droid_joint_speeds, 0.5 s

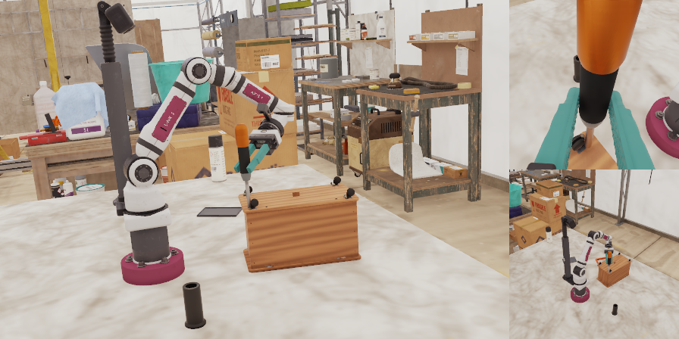R joints -6 30 96 -86 139 -82, 258 -100 284, -66 -60 -45, -66 75 -2, 29. Camera -60 -1504 608, 23 95 -22, 96 -25 -8

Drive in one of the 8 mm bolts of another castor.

[0.00, 0.00, 0.00, 0.00, 0.00, 0.00, 0.99]
